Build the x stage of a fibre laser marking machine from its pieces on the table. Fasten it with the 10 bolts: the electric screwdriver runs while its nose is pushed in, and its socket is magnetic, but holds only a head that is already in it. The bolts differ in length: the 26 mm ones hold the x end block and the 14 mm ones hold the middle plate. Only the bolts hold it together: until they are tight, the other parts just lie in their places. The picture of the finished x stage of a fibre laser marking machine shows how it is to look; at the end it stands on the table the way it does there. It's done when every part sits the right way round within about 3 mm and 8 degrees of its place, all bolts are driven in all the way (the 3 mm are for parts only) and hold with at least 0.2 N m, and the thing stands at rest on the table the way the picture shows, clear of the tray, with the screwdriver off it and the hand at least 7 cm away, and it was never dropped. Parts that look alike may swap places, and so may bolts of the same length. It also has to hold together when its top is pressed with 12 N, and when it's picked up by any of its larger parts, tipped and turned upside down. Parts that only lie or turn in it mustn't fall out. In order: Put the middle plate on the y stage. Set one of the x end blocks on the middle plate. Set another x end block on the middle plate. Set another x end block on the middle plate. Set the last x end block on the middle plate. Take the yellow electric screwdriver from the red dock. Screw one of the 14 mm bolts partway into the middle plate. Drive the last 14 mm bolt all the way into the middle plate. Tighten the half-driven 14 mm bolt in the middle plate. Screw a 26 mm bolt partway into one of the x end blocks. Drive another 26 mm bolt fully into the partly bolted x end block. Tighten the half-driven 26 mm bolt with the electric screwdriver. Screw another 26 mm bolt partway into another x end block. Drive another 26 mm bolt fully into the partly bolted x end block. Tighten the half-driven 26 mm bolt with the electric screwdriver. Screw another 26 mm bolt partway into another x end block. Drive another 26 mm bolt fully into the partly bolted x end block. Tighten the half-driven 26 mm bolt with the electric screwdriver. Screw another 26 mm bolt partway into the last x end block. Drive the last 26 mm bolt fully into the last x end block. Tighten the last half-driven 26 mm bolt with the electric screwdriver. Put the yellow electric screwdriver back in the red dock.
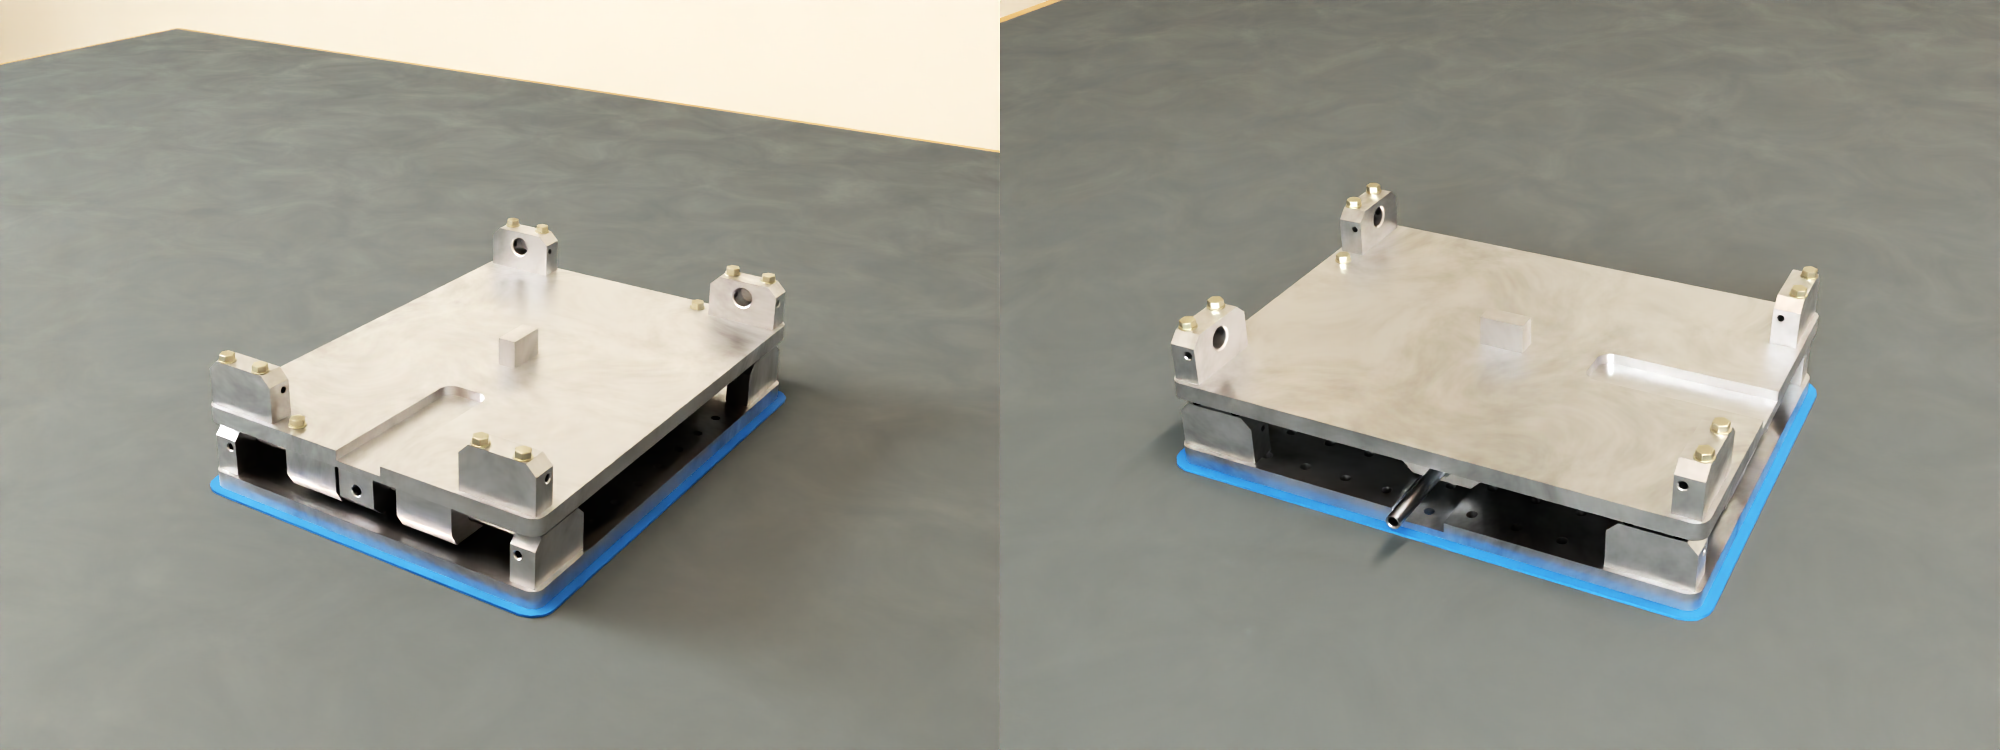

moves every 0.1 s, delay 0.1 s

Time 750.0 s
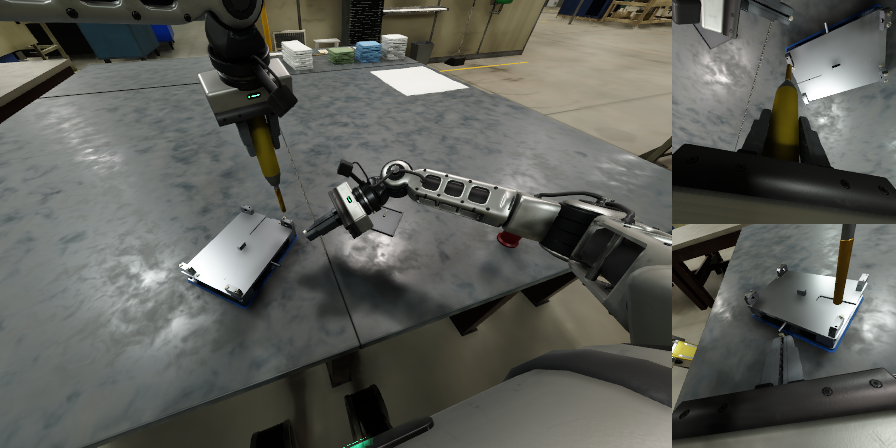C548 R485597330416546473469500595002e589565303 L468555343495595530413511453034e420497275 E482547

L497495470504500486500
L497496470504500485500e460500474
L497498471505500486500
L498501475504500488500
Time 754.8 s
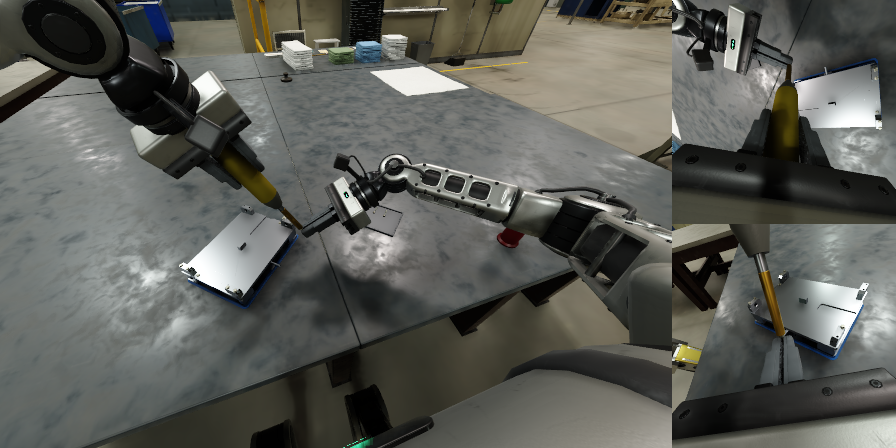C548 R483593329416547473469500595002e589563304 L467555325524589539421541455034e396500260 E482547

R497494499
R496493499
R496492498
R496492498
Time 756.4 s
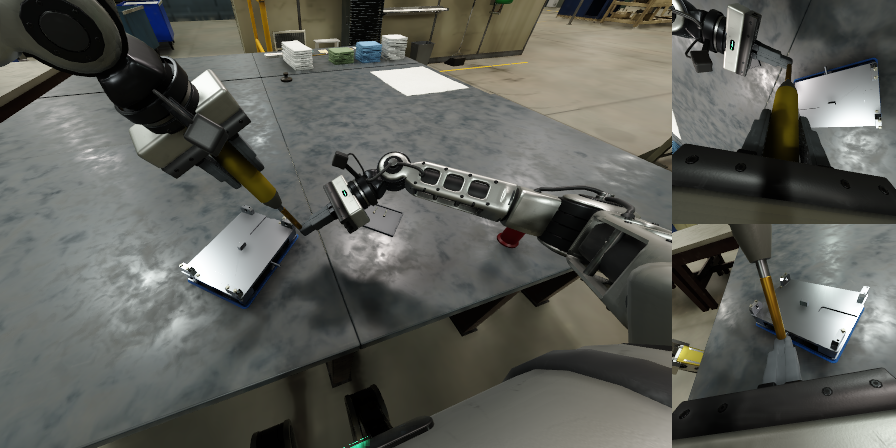C548 R482592329416547472469501595000e589563305 L467554325524589539421541455034e396500260 E482547

hold
hold
hold
hold
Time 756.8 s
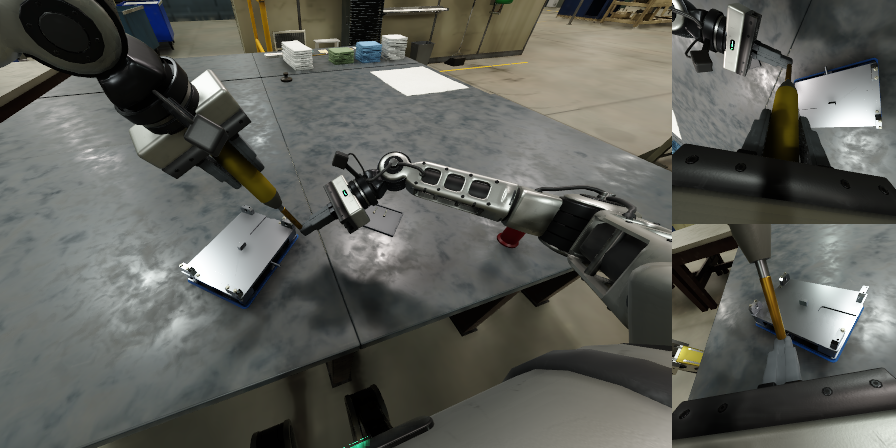C548 R483592329416547473469501595000e589563305 L467554325524589539421541455034e396500260 E482547

hold
hold
hold
hold
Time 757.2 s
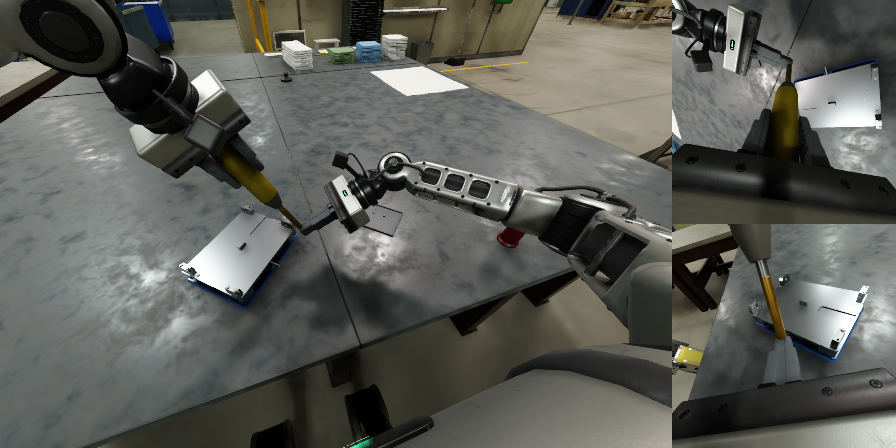C548 R482592329416547473469501595000e589563305 L467554325524589539421541455034e396500260 E482547

hold
hold
hold
hold
hold
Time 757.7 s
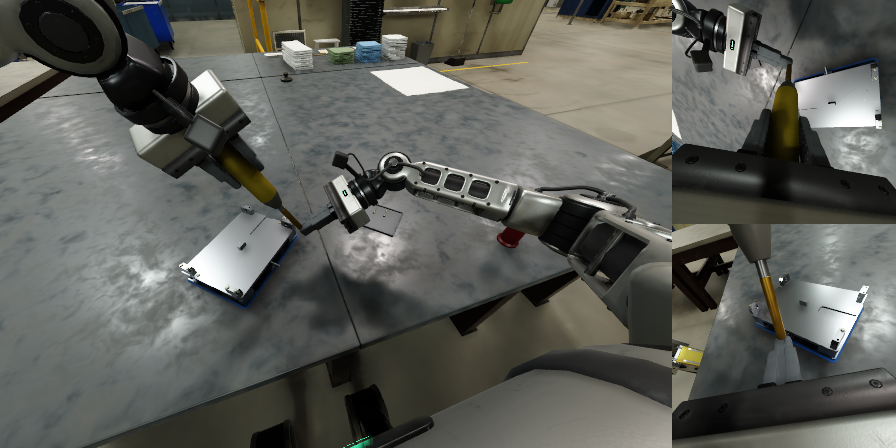C548 R482592329416547473469501595000e589563305 L467554325524589539421541455034e396500260 E482547

hold
hold
hold
hold
hold
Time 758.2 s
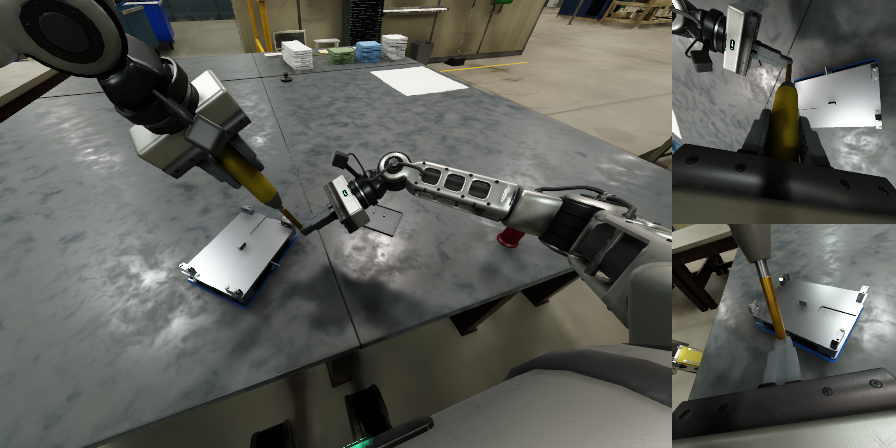C548 R482592329416547473469500595000e589563305 L467554325524589539421541455034e396500260 E482547

hold
hold
hold
hold
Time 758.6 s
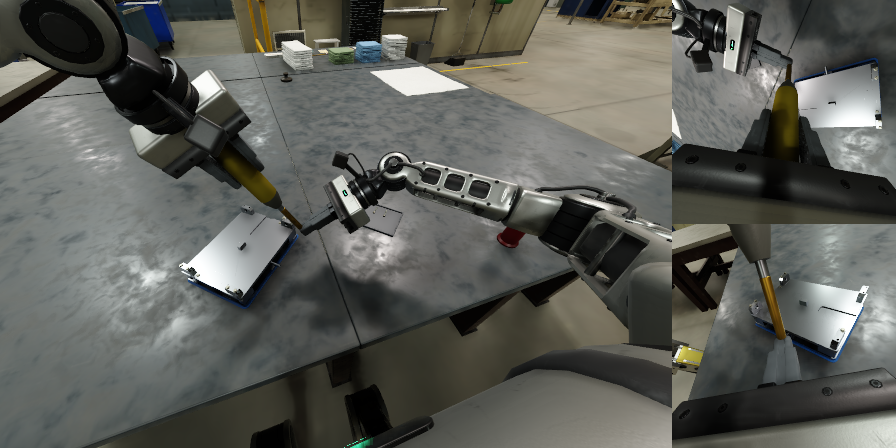C548 R482592329416547473469501595000e589563305 L467554325524589539421541455034e396500260 E482547

R499500500500500500514
R500500500500500500513
hold
hold
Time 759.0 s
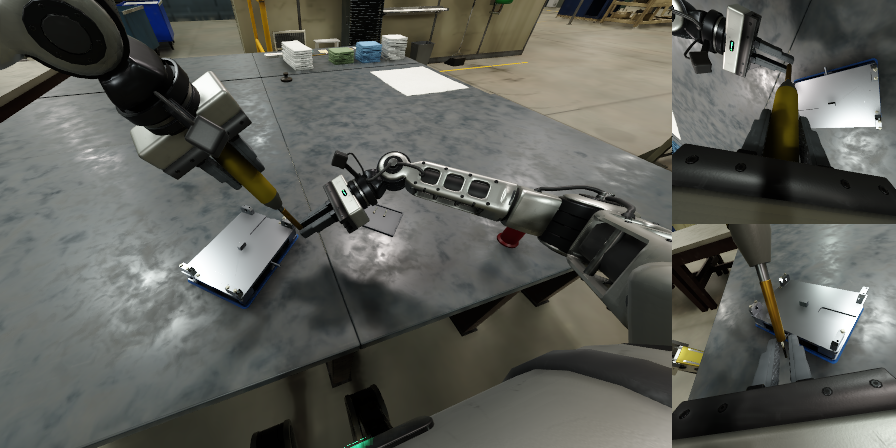C548 R482592329416546473469500595013e589563305 L467555325524589539421541455034e396500260 E482547

hold
R501502500
R503502501 L501498506500500503500
R508500502500500500504 L504497519498500509500
R512498504 L508496530495500515500
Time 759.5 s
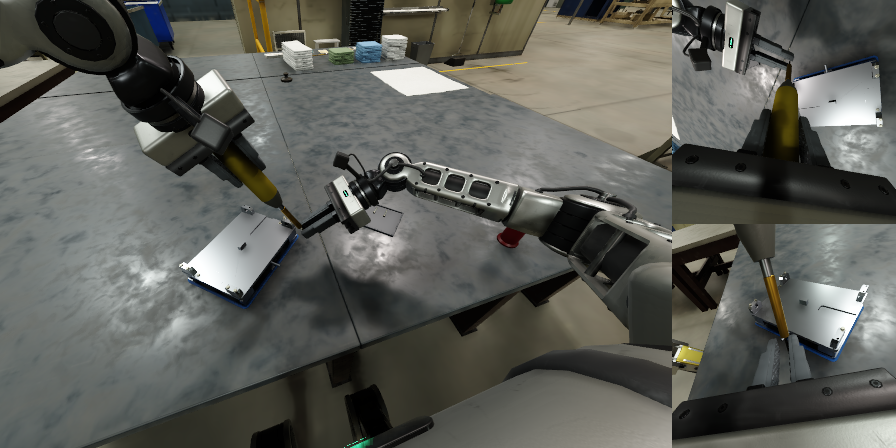C548 R484592330416547473469500595017e590563304 L468554329519591537418536455034e401499264 E482547

R514497504500499500497 L509496534495499517500e550489530
R516500508503498498496 L509496532496500516500
R521506517512493493500 L507496529496500515500
R527510525518489488500 L506499525496500513500
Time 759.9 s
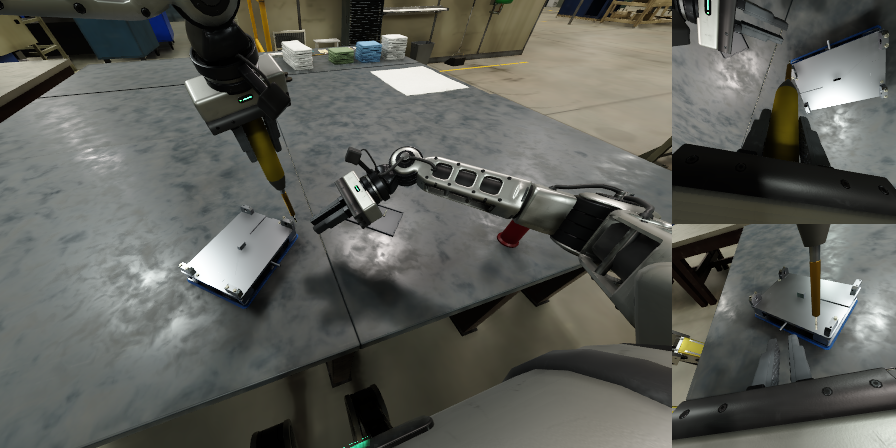C548 R491592334419552473465494593013e592560304 L471553342495595530413510452034e422496276 E482547

R529512529519487485500 L504503519498500510500
R529513530519487484500 L502505511499500506500
R529512530519486483500 L501502505
R529512529517486482503 L500500501
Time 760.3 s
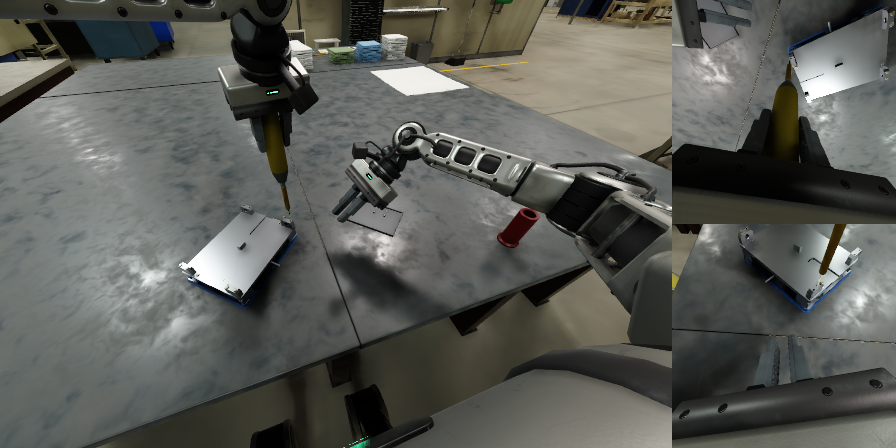C548 R504598347440577477444480580013e589555309 L472555348486595527412500452034e432499280 E482547

R530511530516486481500
R530511530515486481495
R530510530514487480500
R529510529513488480500 L500498500500500501500
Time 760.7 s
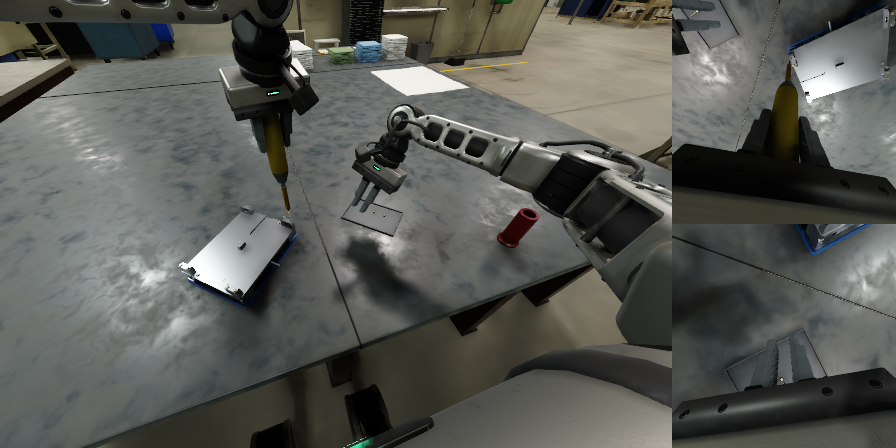C548 R518603360469594487423483561011e583550314 L472555348486595527412501452034e432499280 E482547

R528510528512489480500
R525511525510490482500
R519513519507492486500 L500499499
R513513512504495490500
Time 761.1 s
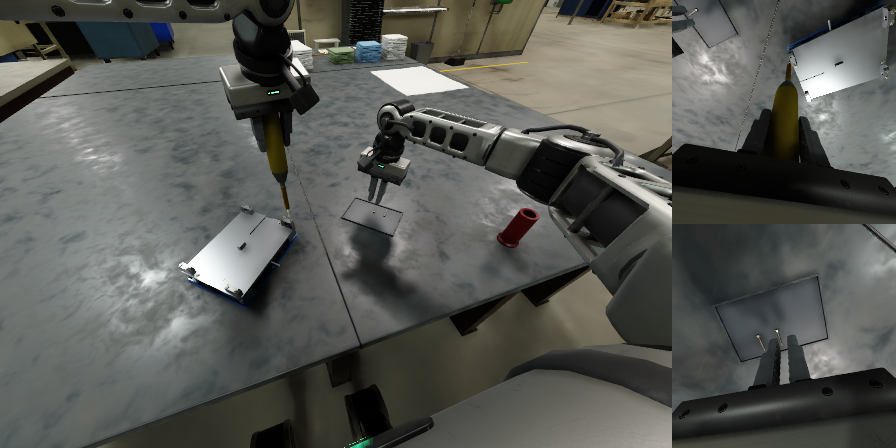C548 R529608371496600498412497547011e577547317 L472555348485595527412500452034e432498280 E482547

R505507505
R501502501501500499500
hold
hold
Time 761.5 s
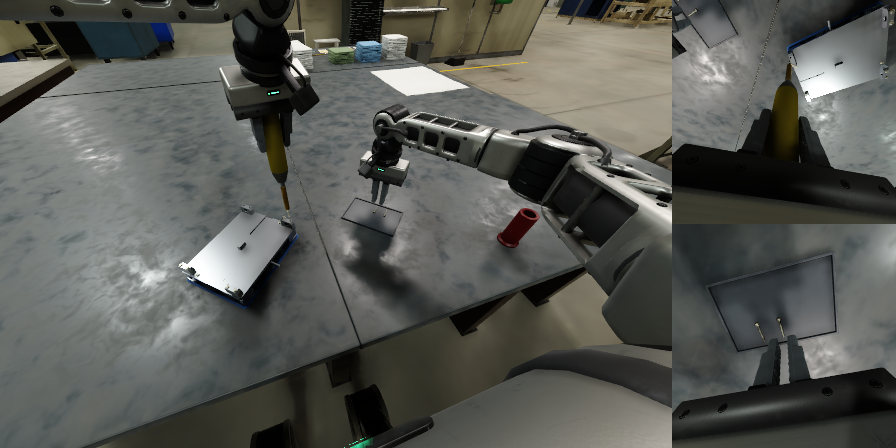C548 R530610372500600500411500546011e576548317 L472555348485595527412500452034e432498280 E482547

hold
hold
hold
hold
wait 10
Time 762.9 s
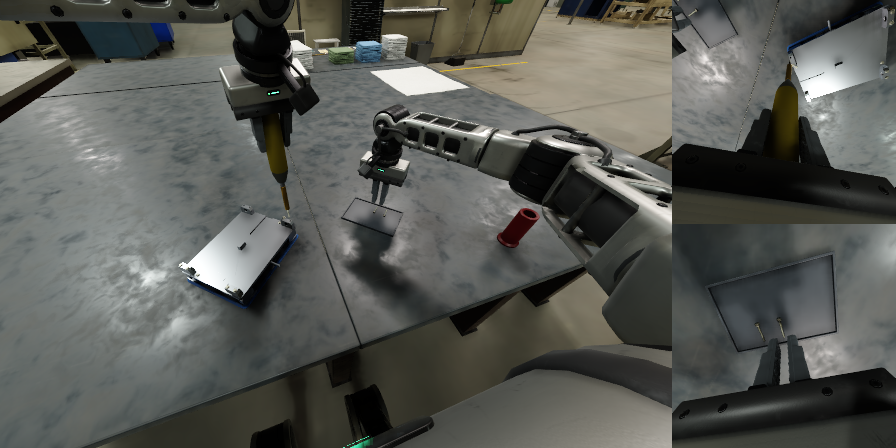C548 R530610372500600500411500546011e576548317 L472555348485595527412500452034e432498280 E482547

hold
hold
hold
hold
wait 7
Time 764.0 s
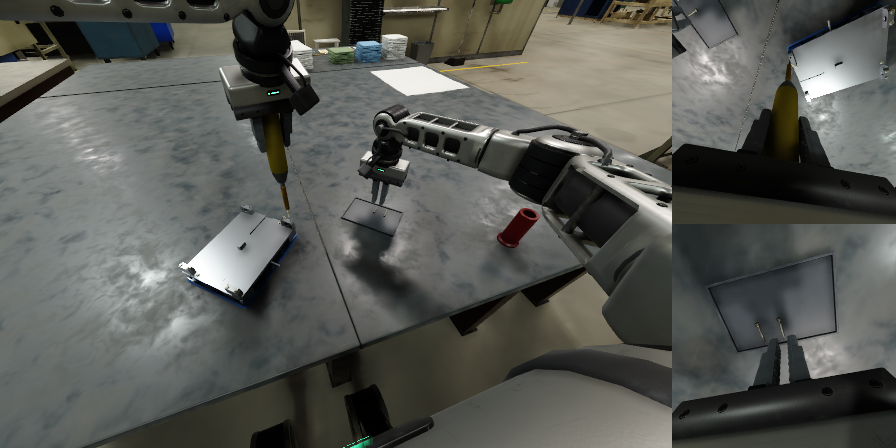C548 R530610372500600500411500546011e576548317 L472555348485595527412500452034e432498280 E482547

hold
hold
hold
hold
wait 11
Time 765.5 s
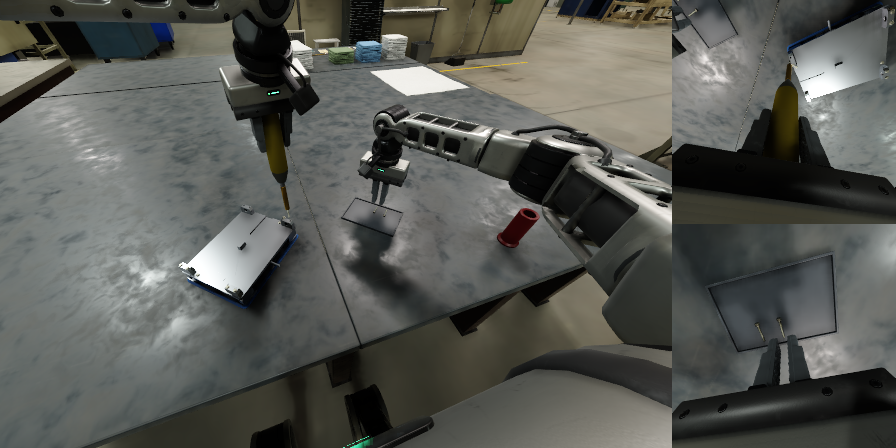C548 R530610372500600500411500546011e576548317 L472555348485595527412500452034e432498280 E482547

hold
hold
hold
hold
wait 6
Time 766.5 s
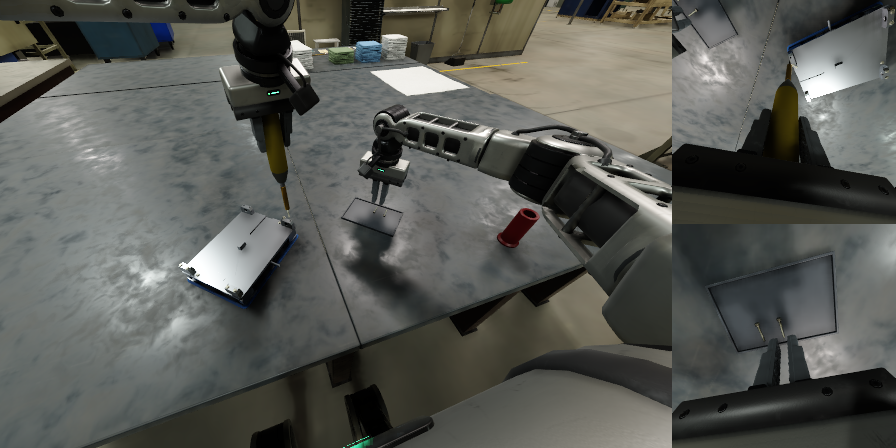C548 R530610372500600500411500546011e576548317 L472555348485595527412500452034e432498280 E482547

hold
hold
hold
hold
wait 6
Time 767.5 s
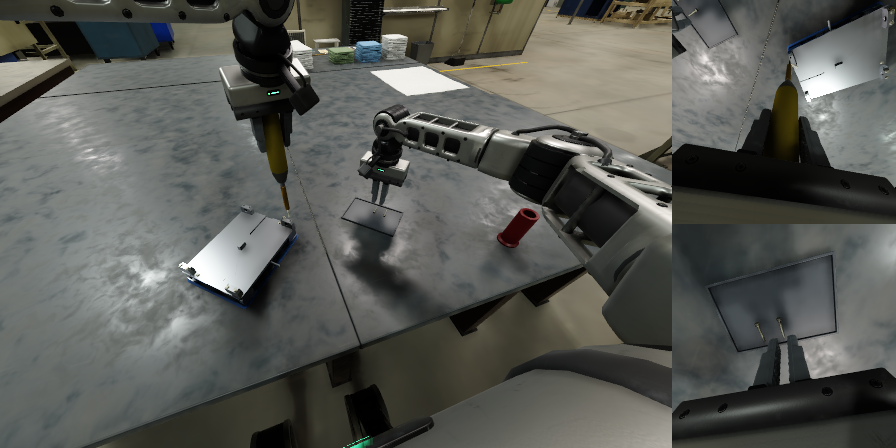C548 R530610372500600500411500546011e576548317 L472555348485595527412500452034e432498280 E482547

hold
hold
hold
hold
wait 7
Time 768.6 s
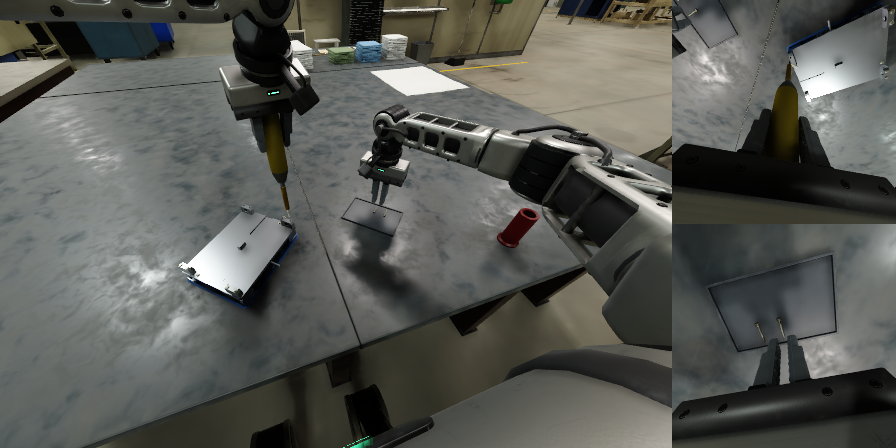C548 R530610372500600500411500546011e576548317 L472555348485595527412500452034e432498280 E482547

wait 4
R498503497 L501501498
R497507494 L502503496
R497509494 L501504496
R498508496 L501503498
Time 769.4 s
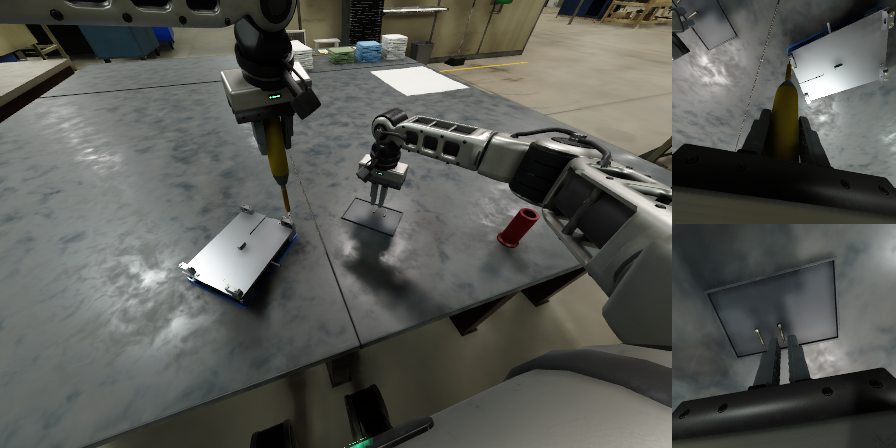C548 R529612370500600500411500546011e576549317 L473556347485595527412500452034e431499280 E482547

R498507497 L500501500
R499506497 L500501501
R499505498 L500501500
R500504500 L500501499
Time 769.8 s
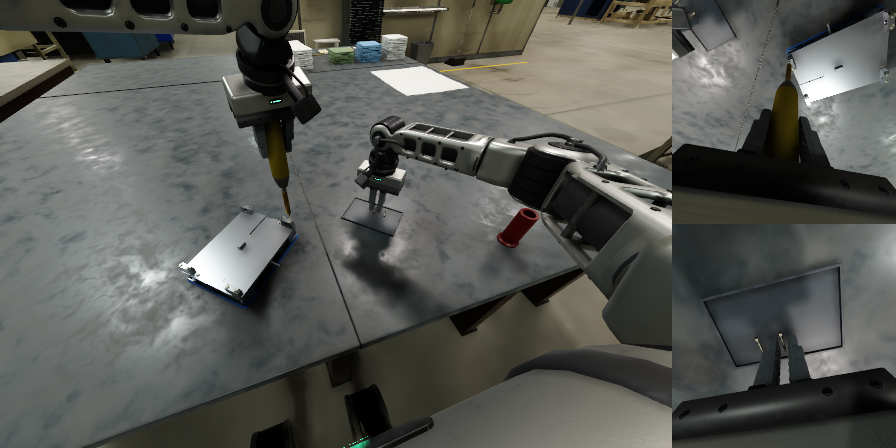C548 R528615369500600500411500546011e576550316 L473557347485595527412500452034e431499280 E482547

R500502500 L500500499
L500500500
hold
R500501500500500500489
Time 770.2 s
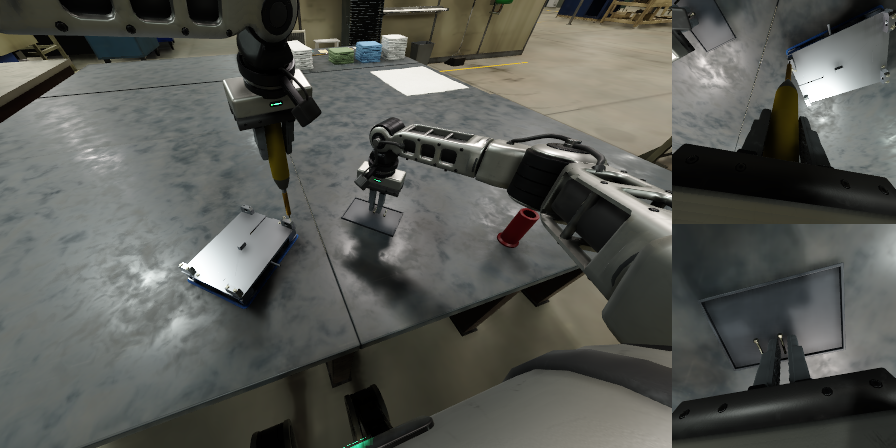C548 R528615369500600500411500546011e576550316 L473558347485595527412500452034e431499280 E482547

hold
hold
hold
hold
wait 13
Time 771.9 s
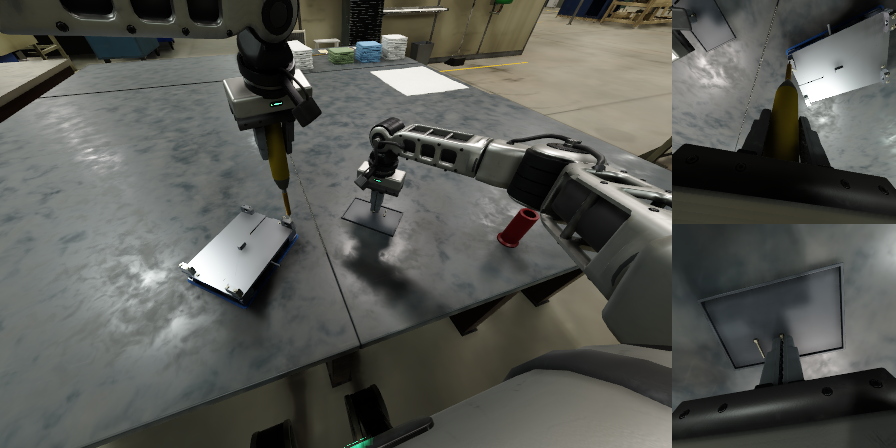C548 R528615370500600500411500546002e576550316 L473558347485595527412500452034e431499280 E482547

hold
hold
hold
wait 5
R500499499 L500500500
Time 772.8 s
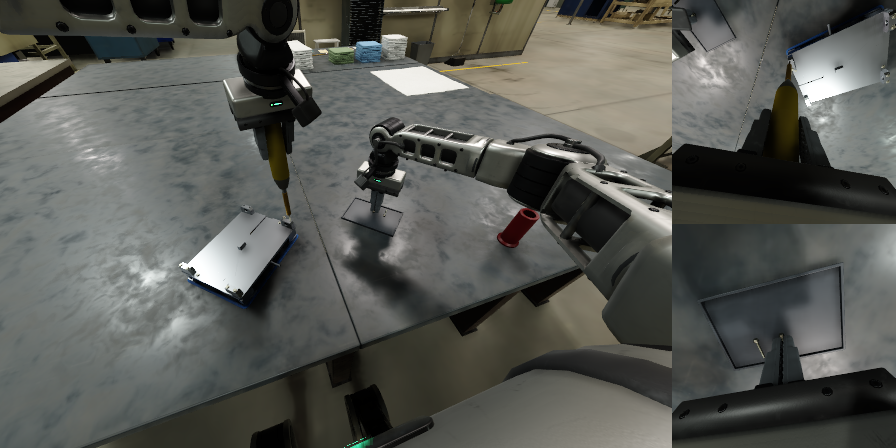C548 R528615370500600500411500546002e576550316 L473558347485595527412500452034e431499280 E482547

R497492496497502501500 L501503500
R493484491495504503500 L500506500e501500500
R486483485491507506500 L500506500
R480486479487511508500 L500504500
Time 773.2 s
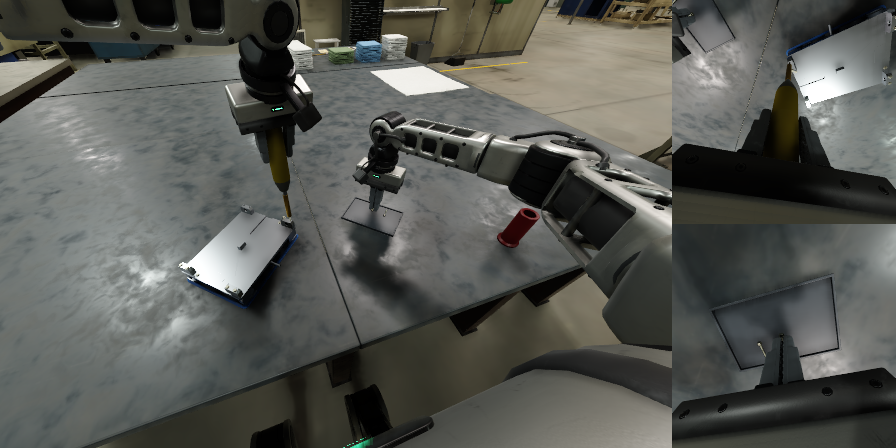C548 R525610366495600492414500551002e576549317 L473560347485595527412500452034e432500280 E482547

R475488474484514511500 L501504500
R472489471483515513500 L500503500
R472489471483516515500 L500502500
R471489471483516516500 L500501500
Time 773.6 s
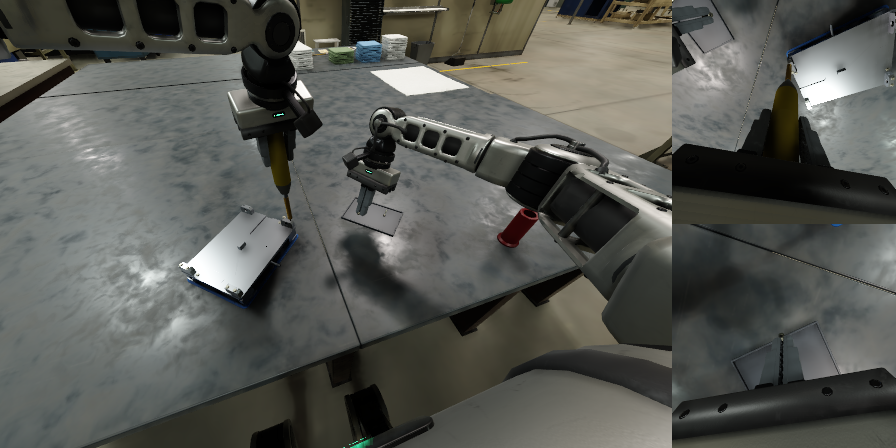C548 R513605354473592472428500569002e577552316 L473562347485595527412500452034e432500281 E482547

R470489471484516517500
R470489472486516518500 L500500499
R470489473487516519500e519513486
R471488474488516520500 L500500500
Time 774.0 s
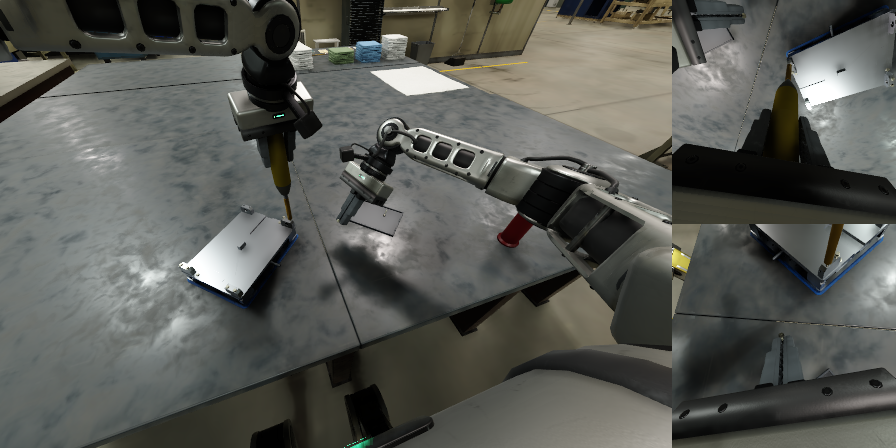C548 R500600341442573464447500585002e583558311 L473562347485595527412500452034e431500281 E482547

R471489476490515519500
R472491478492514518500
R474495482494511514500
R479498487496507510500
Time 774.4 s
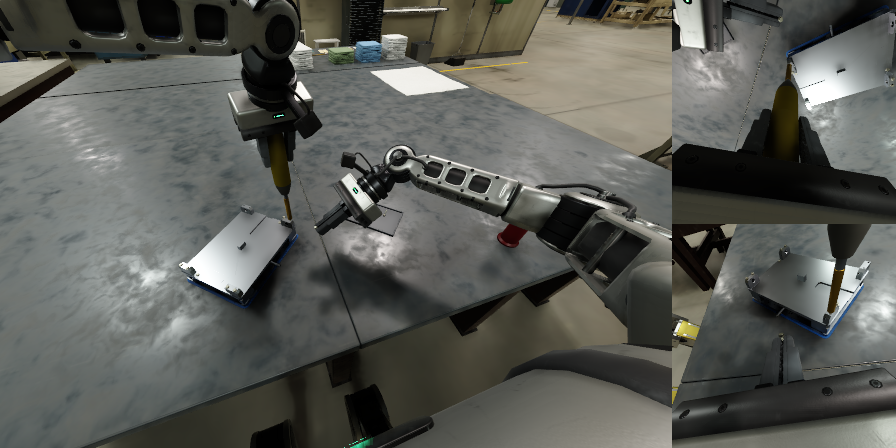C548 R488597332419551470466500594002e589564304 L473562347485595527412500452034e431501281 E482547

R488500493498503505500
R497500498
hold
R500500500500500500500
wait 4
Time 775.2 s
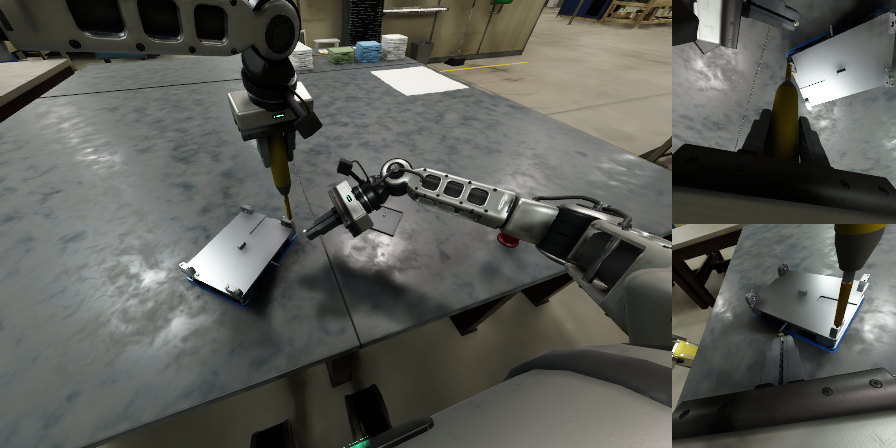C548 R485596330416547472468501595002e589566303 L473562347485595527412500452034e431500281 E482547

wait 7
L500501500
L500502500
L500504500
L500506500
L500506500
hold
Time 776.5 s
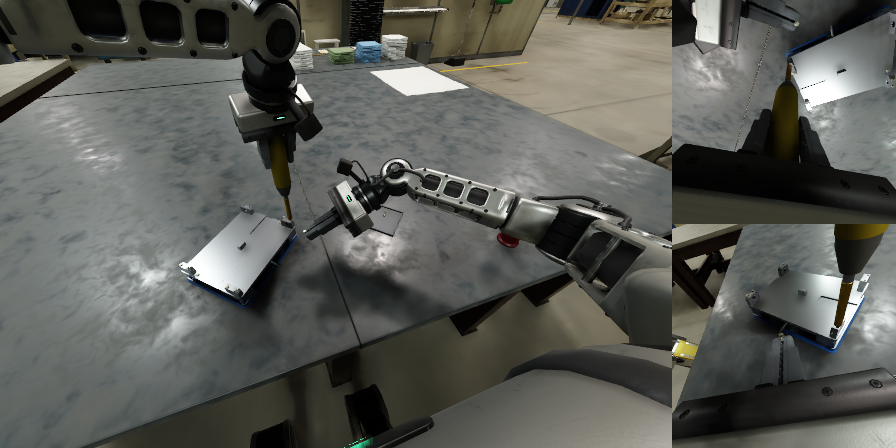C548 R485596330416547472468500595002e589566303 L473563347485595527412500452034e431501281 E482547

hold
hold
hold
hold
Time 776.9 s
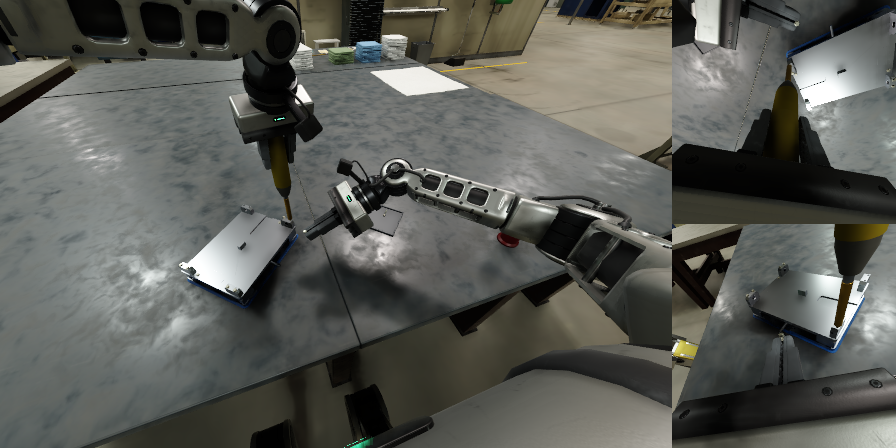C548 R485596330416547472468500595002e589566303 L473563347485595527412500452034e431501281 E482547

hold
hold
hold
hold
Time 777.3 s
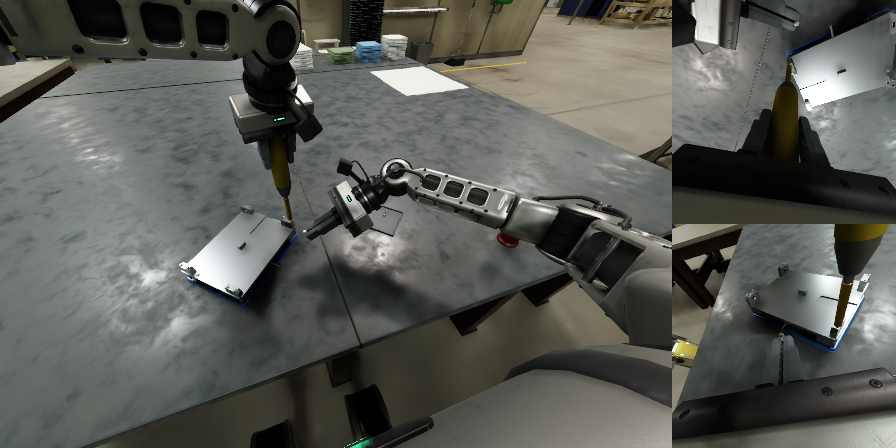C548 R485596330416547472468500595002e589566303 L473563347485595527412500452034e431501281 E482547

hold
hold
L500504500
hold
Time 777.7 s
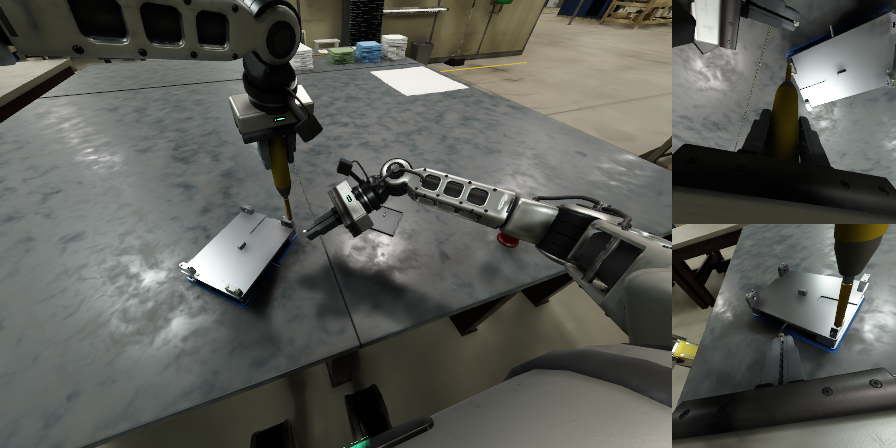C548 R485596330416547472468500595002e589566303 L473563347485595527412500452034e431501281 E482547

hold
hold
hold
hold
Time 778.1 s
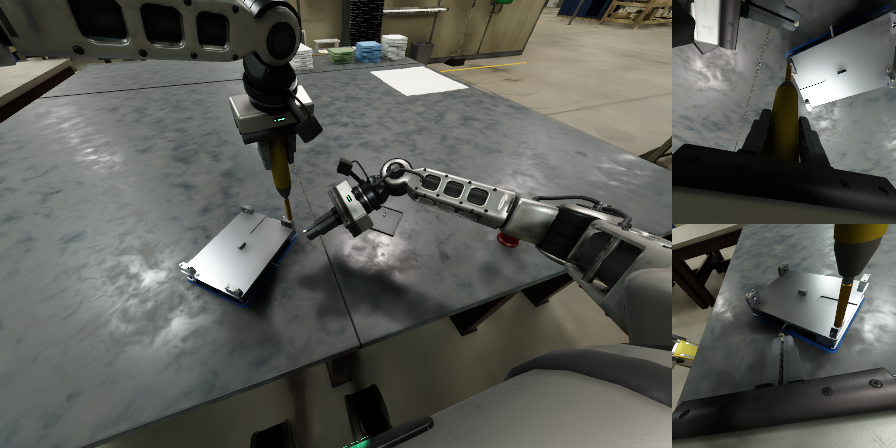C548 R485596330416547472468500595002e589566303 L473563347485595527412500452034e431501281 E482547

hold
hold
hold
hold
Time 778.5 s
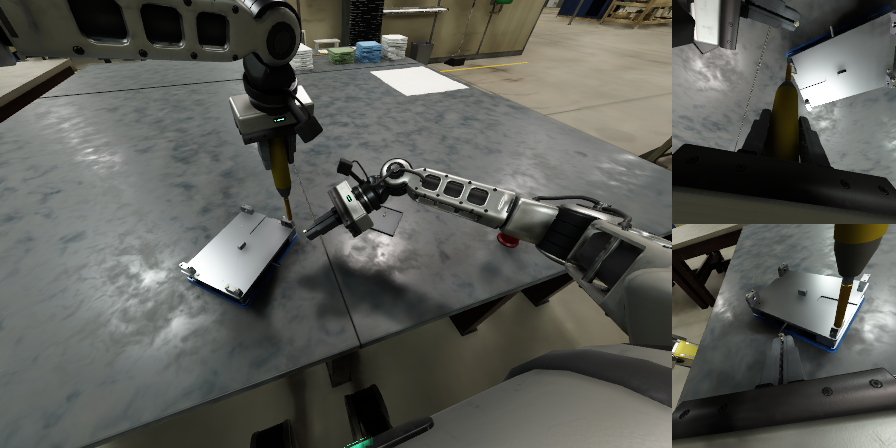C548 R485596330416547472468500595002e589566303 L473563347485595527412500452034e431501281 E482547

L500503501
L500500501
L500498500
L500499500
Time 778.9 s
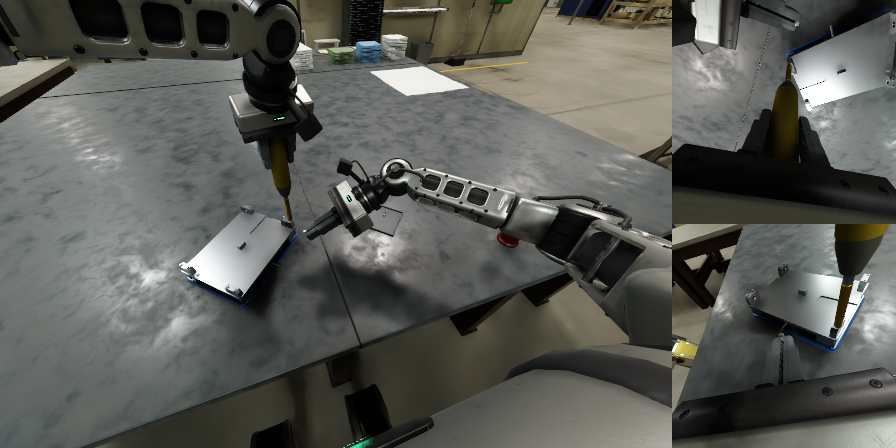C548 R485596330416547472468501595002e589566303 L473563347485595527412500452034e431501281 E482547

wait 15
L500502500
L500504500
L500505500
hold
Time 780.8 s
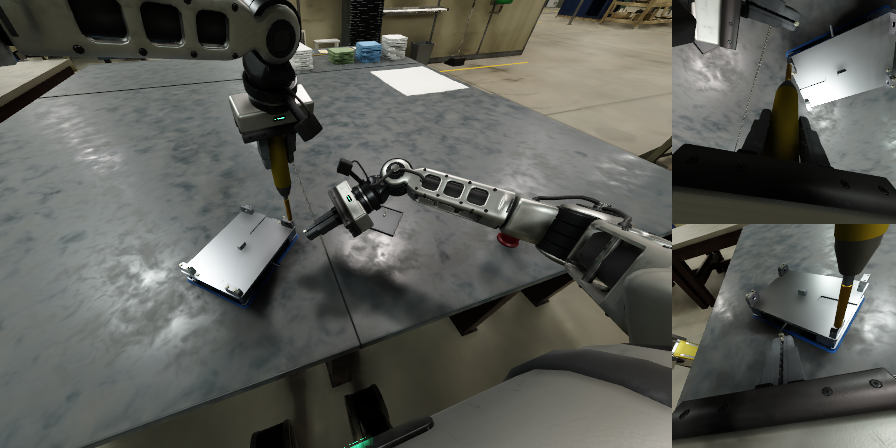C548 R485596330416547472468500595002e589566303 L473563347485595527412500452034e431501281 E482547

L500504500
hold
hold
hold
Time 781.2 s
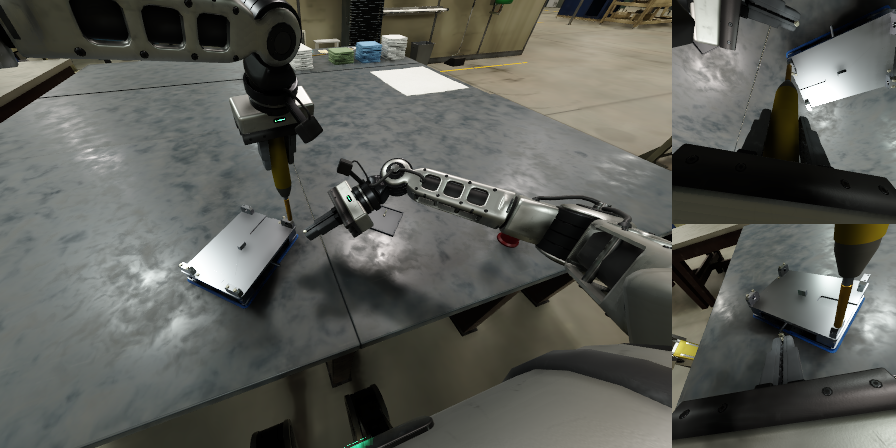C548 R485596330416547472468500595002e589566303 L473563347485595527412500452034e431501281 E482547

L500504500
hold
hold
hold
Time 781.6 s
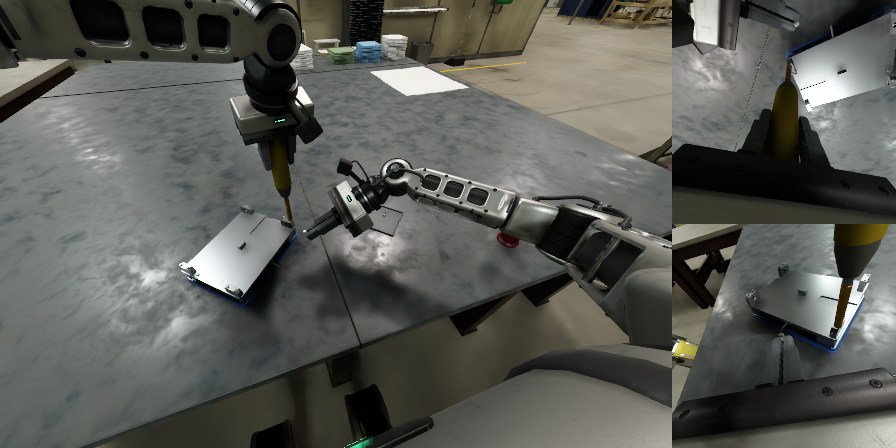C548 R485596330416547472468500595002e589566303 L473563347485595527412500452034e431501281 E482547

hold
hold
hold
L500504501
